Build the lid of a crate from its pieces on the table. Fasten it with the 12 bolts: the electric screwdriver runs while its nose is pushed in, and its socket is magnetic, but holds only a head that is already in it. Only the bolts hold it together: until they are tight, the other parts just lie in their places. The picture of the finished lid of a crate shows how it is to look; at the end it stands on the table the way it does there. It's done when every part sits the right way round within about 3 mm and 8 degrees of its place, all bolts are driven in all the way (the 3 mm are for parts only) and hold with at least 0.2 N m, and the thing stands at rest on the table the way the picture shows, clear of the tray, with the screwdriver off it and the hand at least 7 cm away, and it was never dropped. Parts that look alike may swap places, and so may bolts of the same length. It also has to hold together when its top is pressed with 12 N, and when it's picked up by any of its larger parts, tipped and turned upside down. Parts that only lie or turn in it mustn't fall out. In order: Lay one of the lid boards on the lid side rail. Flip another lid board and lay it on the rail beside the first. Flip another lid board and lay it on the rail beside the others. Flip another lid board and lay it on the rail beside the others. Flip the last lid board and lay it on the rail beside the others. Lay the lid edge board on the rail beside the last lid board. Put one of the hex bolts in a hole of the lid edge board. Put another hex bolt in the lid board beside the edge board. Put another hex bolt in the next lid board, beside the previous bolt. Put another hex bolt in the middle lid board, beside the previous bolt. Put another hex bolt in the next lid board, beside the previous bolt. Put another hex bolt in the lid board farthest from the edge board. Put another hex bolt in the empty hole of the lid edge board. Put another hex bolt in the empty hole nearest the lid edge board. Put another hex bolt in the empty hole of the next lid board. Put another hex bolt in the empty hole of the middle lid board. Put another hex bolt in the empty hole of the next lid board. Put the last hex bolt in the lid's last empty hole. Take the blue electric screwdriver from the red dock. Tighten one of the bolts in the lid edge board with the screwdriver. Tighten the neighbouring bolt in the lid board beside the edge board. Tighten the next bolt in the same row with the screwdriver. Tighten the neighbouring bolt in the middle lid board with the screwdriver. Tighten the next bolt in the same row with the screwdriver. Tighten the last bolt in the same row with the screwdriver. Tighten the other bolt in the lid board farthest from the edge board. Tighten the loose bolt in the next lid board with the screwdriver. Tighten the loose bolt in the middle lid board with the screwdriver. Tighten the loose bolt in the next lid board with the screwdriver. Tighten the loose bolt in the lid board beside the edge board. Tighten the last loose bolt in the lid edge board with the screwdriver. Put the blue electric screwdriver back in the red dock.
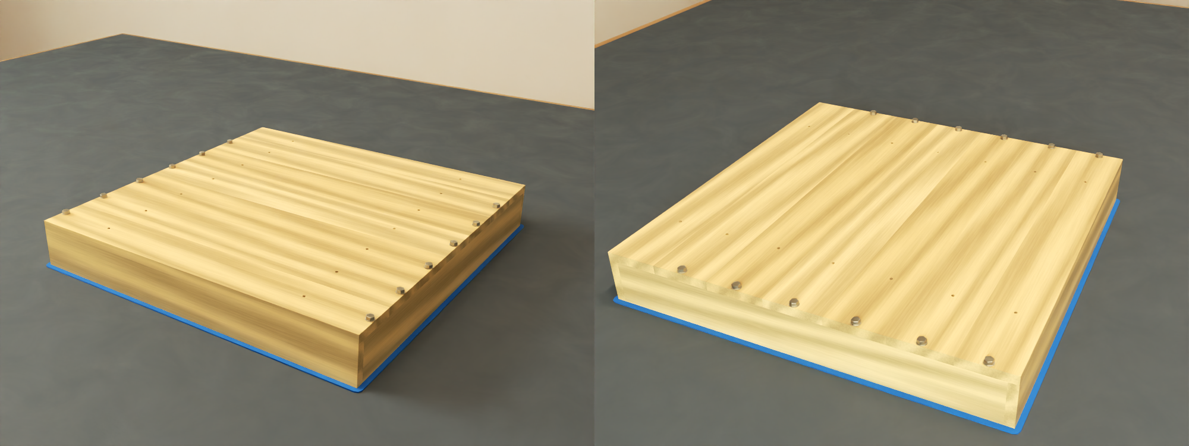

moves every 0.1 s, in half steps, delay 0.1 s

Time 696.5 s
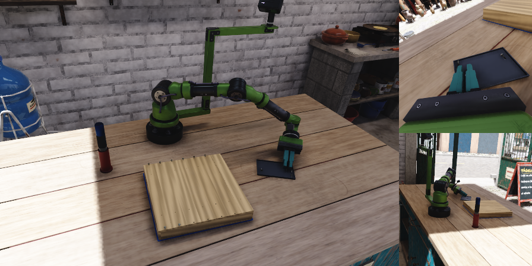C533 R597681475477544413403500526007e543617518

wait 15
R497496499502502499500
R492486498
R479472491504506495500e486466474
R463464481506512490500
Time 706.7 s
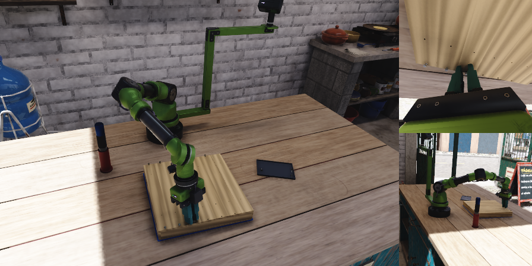C533 R503673400514598486571500570014e445599466

hold
hold
hold
hold
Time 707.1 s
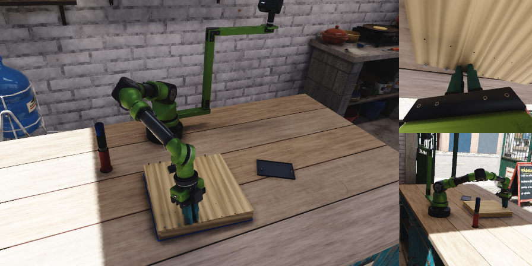C533 R503673400514598486571500570014e445599466

hold
hold
hold
hold
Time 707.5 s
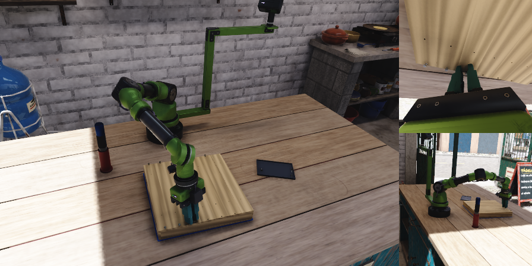C533 R503673400514598486571500570014e445599466

hold
hold
hold
hold
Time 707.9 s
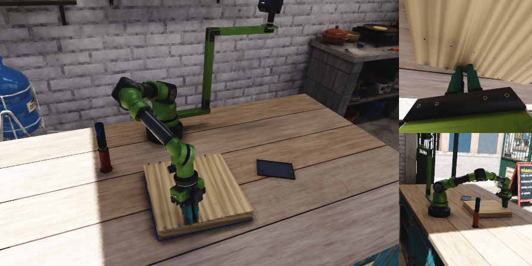C533 R503673400514598486571500570014e445599466

hold
hold
hold
hold
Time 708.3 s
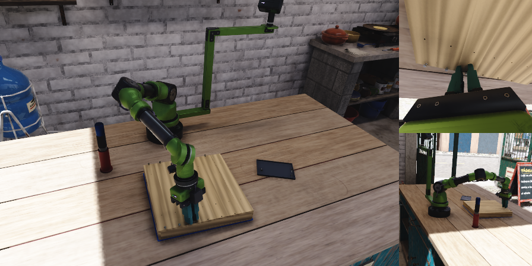C533 R503673400514598486571500570014e445599466

hold
hold
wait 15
R501494502
R504488507499496503500
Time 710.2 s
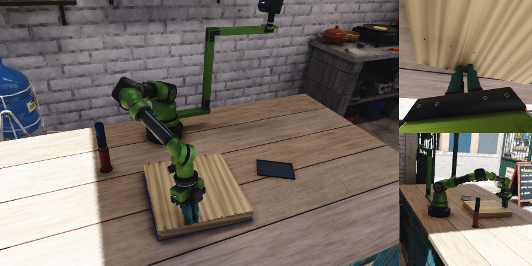C533 R503673400514598486571500570014e445599466

R512482518498490505500
R522480533497482511503
R535480554495472516500e517468511
R544484570495464521497
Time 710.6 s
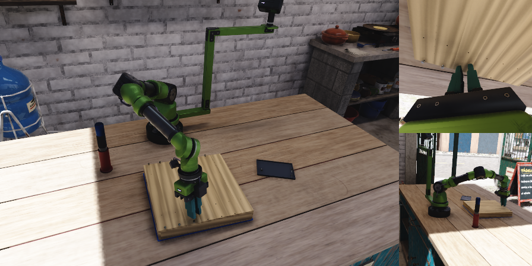C533 R506669405510598485564505577014e448593468

R550488577493458524500
R554492580492454527500
R555494577493452529500e552466513
R554494576491452530500
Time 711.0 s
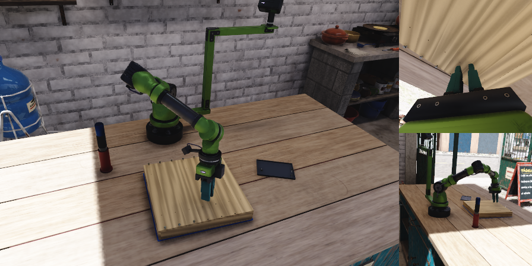C533 R516666420499598481538518591013e454586471

R554496571490452528500
R553498565490452528500
R551500561490452528500e566484513
R552500559488452529500
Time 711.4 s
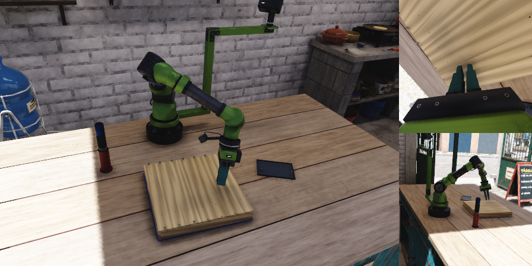C533 R527666435486595471498529596011e468580475

R553500553488452529500
R557500551487452527500
R559498548486454528500e574502520
R563498546484454529500
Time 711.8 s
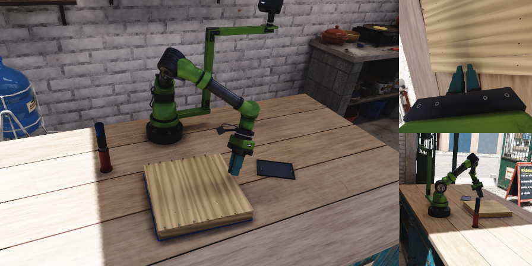C533 R541665449479586454453533582011e487578480

R566500544484456529500
R570500542483456527500
R574502542482456526500
R579502542482456526500e576522537
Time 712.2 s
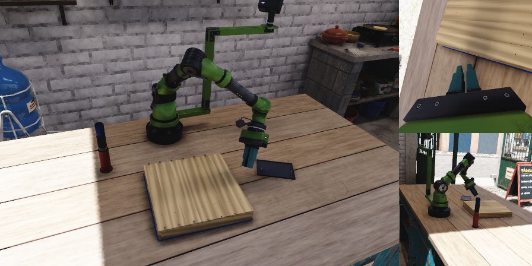C533 R554665457480576438426529560011e501579485

R583506542480458526500
R587512540480460526500
R590516541479460525500
R588522542480462522500e569546549
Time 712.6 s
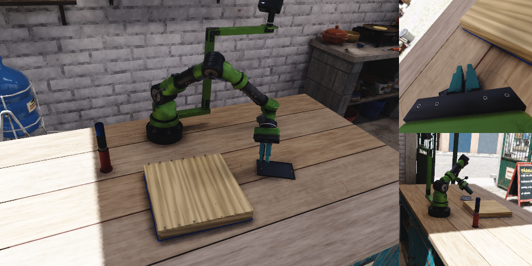C533 R572667466488562423406518530011e518585495

R586526543481466519500
R580530539482470517500
R565530533484476513500
R546528523489484508500
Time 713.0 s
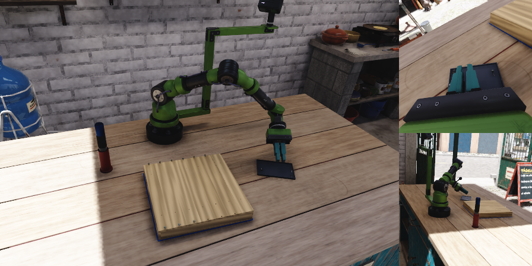C533 R590672475500549413400505503011e532595506

R527520513494490506500
R512512505
R504506503
hold
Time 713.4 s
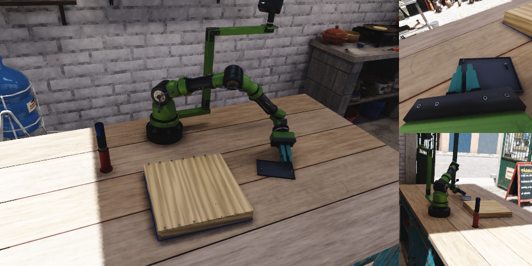C533 R597676478505544410400500495011e537602512

hold
hold
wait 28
R501500497
R502500487e498504488
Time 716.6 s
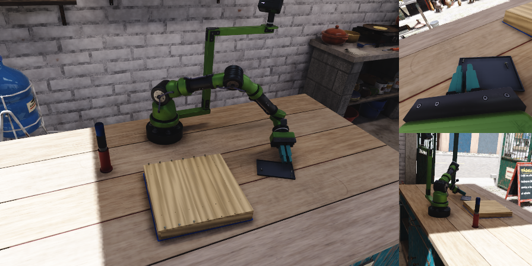C533 R597677479505544411400500494011e537602512

R505500475500498500500
R510500459
R511500444500496500500
R509504452
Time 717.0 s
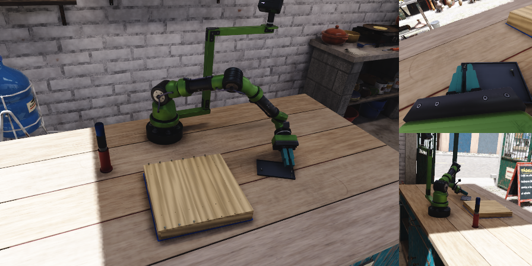C533 R599677472506544411400500493011e537603508

R505508468
R503510485499498498500
R502510495
R498508501500500500500
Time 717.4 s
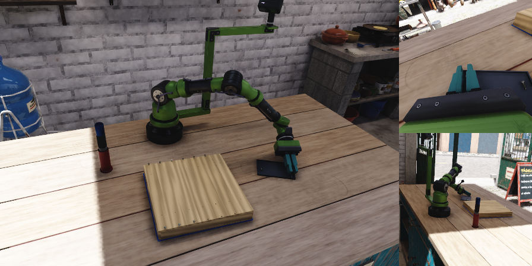C533 R600679466508544411400500492011e536604505

R496504500
R493502499
R493500499
R491500500
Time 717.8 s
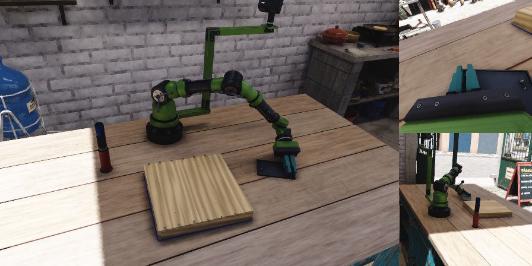C533 R599680466507544411400500492011e536604505

R491498500
hold
R498496501
R498492508e496496497
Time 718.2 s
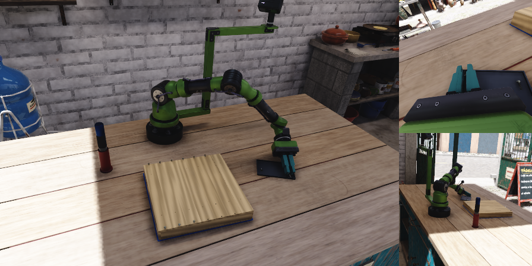C533 R598679466508544411400500492011e535603504

R499488519
R501490536
R499494553
R498498551
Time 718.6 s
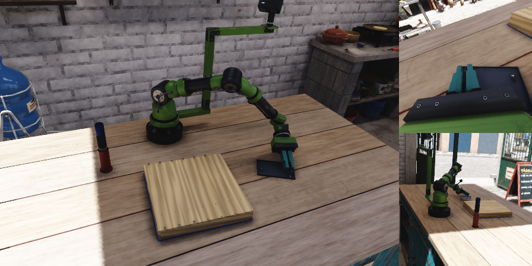C533 R597677472508544411400500492011e535602506

R498500539
R499500523
hold
hold
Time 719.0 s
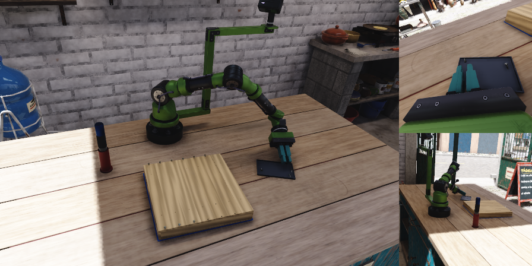C533 R597677479508544411400500492011e537601511

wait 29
R502500490500496500500
R503500476500494500500
R504502457500490500500e487498466
R507502444500484500500
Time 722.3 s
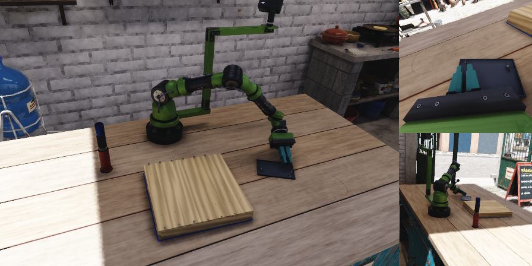C533 R597677476509544411401500490011e536600509

R507506449500486500500
R504512466500490500500
R502516483
R501514493
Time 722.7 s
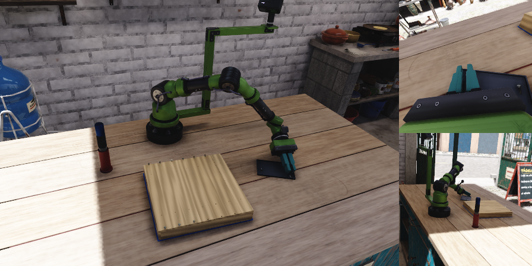C533 R599679466518544412402500480011e533601502

R499510498
R500506500
hold
hold
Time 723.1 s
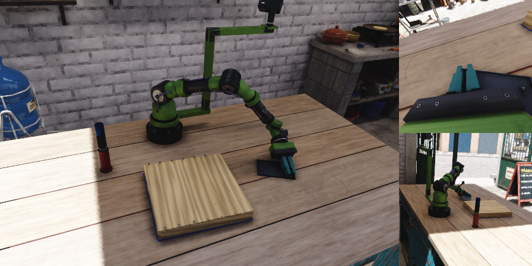C533 R599681465518544412402500480011e533602502

R498502501
hold
hold
R500502500500500500489
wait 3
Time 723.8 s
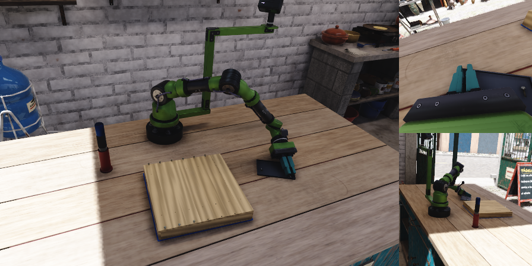C533 R599681465518544412402500480006e533602502

hold
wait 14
R499496498503500501500
R495488496
R484472488505506502500
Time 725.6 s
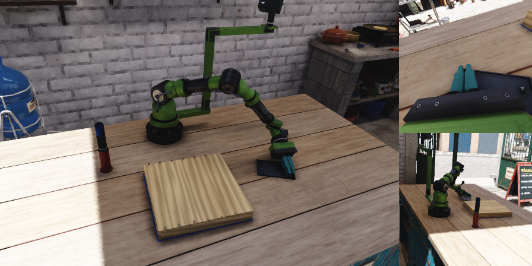C533 R598680465518545413402500479006e533601501

R469460476511512503500
R453454466519516506500e453454464
R437454454524520507500
R428462445532524508500
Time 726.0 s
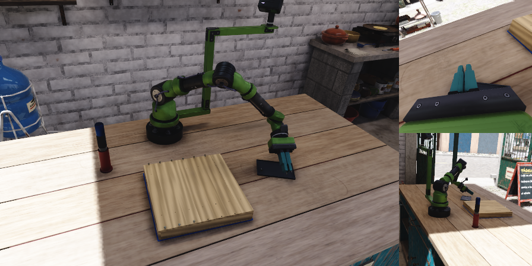C533 R590671459509554416401499489006e527594497

R423470444533526507500
R420480443534526504500e433474454
R419488441535526502500
R418496439536528499500
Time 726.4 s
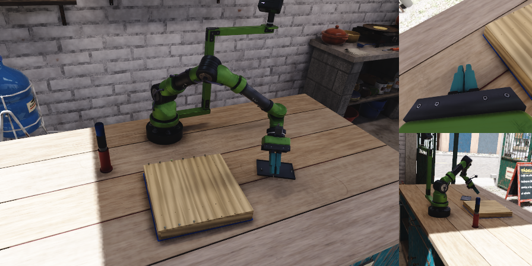C533 R573666447492574433400495507006e512585488

R421498440535528497500e435498455
R421500440534526496500
R421500440536526495500
R423500441534526491500
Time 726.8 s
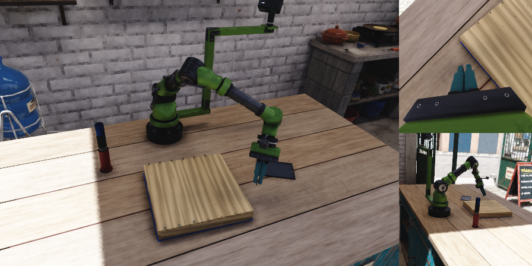C533 R555665434482589457403493525006e498584478

R424500443532526488500e437518463
R423500441533524485500
R424500438532524483500
R427502439529526482500
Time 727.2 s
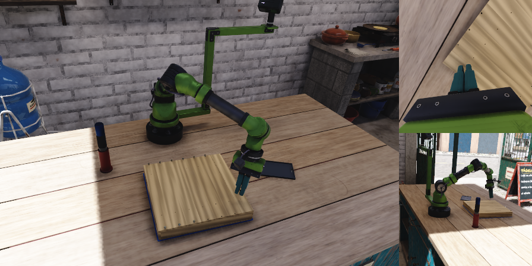C533 R539665421486598485409494542006e484588470

R428502441528526480500
R429502443527524479500
R432500445524524478500
R445502452518520479500
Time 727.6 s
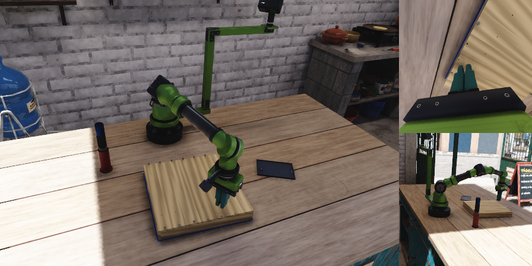C533 R523666409501600507418497557006e474595464

R458506463512516484500
R474508477509510491500
R488508490
R496506497
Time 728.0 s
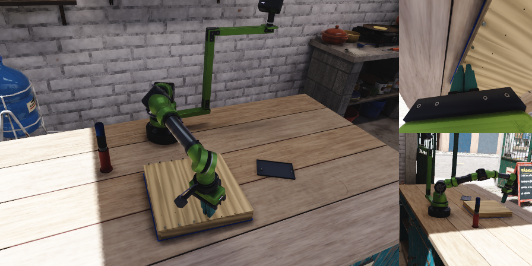C533 R515667402513598516424499565006e470603461

R499502498500500500500
hold
hold
hold
hold
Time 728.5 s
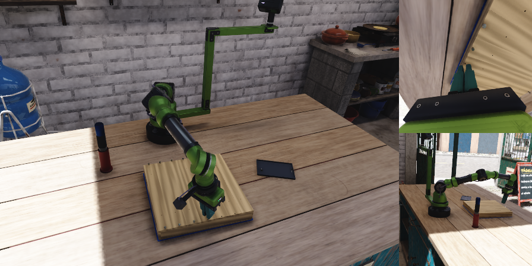C533 R515667401513598516424499565006e470604460

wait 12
R499502498
R494506494
R493512490
R493516490
R495516496
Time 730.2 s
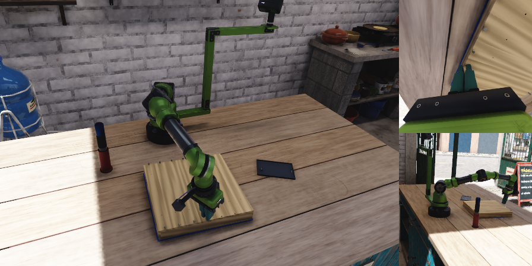C533 R514668400513598516424499565006e471605460

R497512499e489508497
R498508501
R497504499
R499502498
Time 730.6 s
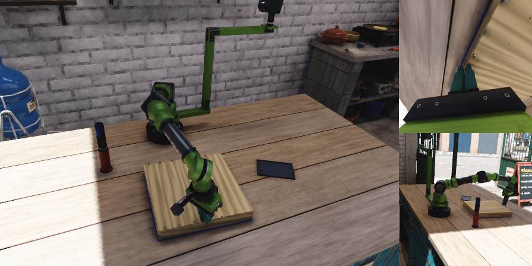C533 R513671400513598516424499565006e470607459

R504502498
hold
R499500503
R498500501
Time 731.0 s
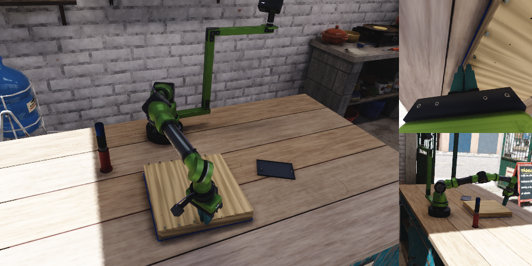C533 R513672400513598516424499565006e471608459

R500500496
hold
R503502501
R501504502
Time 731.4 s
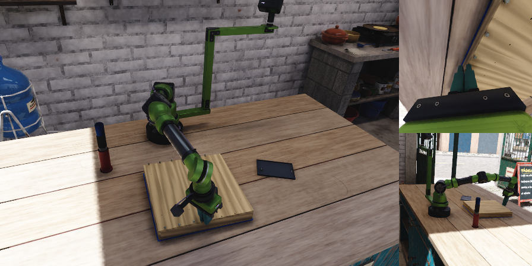C533 R513672400513598517424499565006e471608459

R500504500
R499504498
R500504500
hold
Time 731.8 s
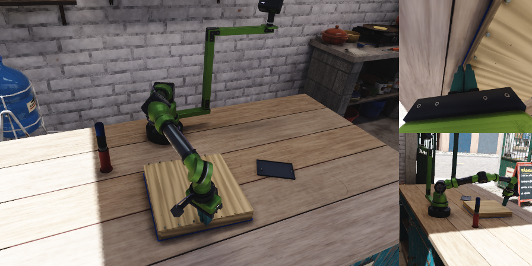C533 R513673400513598516424499565006e470608459

hold
hold
R500500500500500500514
R500500500500500500508
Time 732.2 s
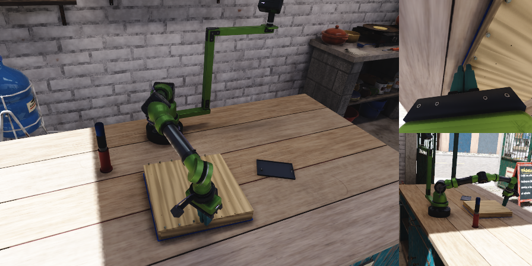C533 R513673400513598516424499565006e470608459

hold
hold
hold
hold
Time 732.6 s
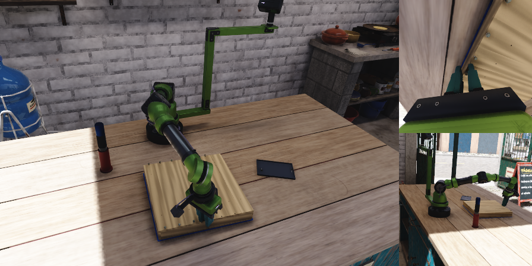C533 R513673400513598516424499565014e470608459

hold
hold
hold
hold
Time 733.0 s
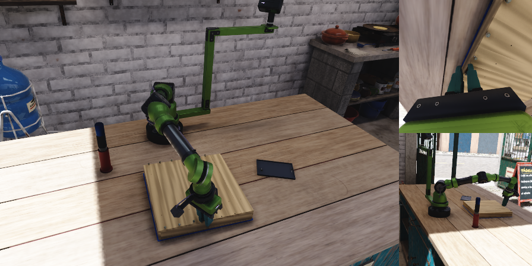C533 R513673400513598516424499565014e470608459

hold
hold
hold
hold
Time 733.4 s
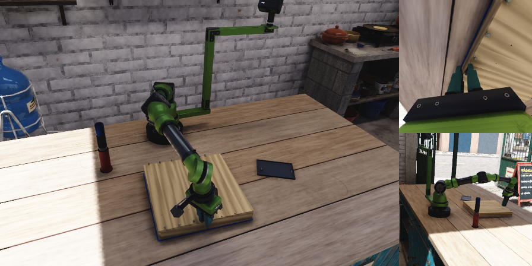C533 R513673400513598516424499565014e470608459

hold
hold
hold
hold
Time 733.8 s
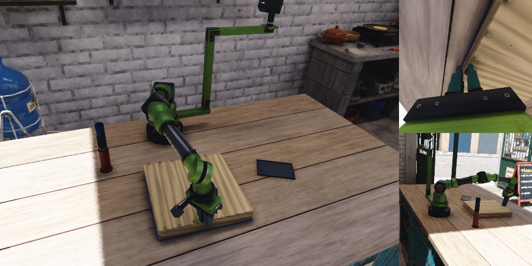C533 R513673400513598516424499565014e470608459

hold
hold
hold
hold
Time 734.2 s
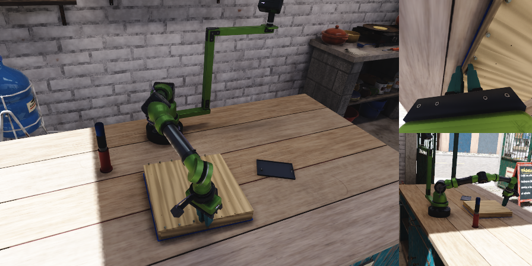C533 R513673400513598516424499565014e470608459

hold
hold
hold
hold
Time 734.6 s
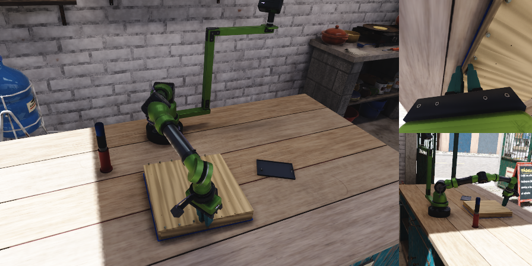C533 R513673400513598516424499565014e470608459

hold
hold
hold
hold
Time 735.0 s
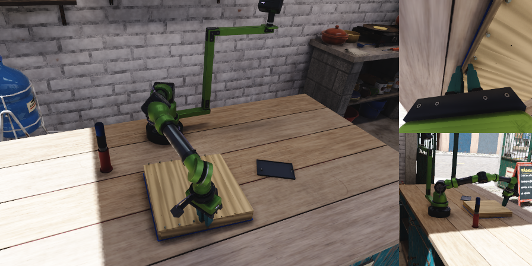C533 R513673400513598516424499565014e470608459

hold
hold
hold
hold
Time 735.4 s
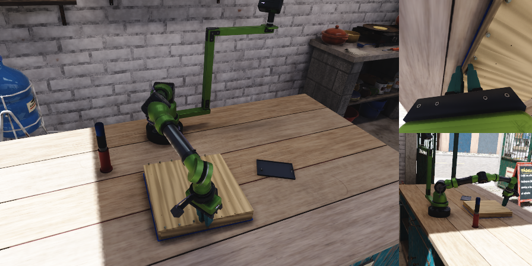C533 R513673400513598516424499565014e470608459

hold
hold
hold
hold
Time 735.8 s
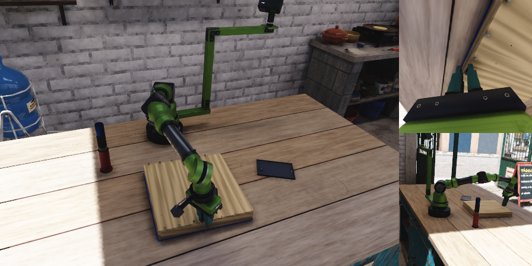C533 R513673400513598516424499565014e470608459

hold
hold
hold
hold
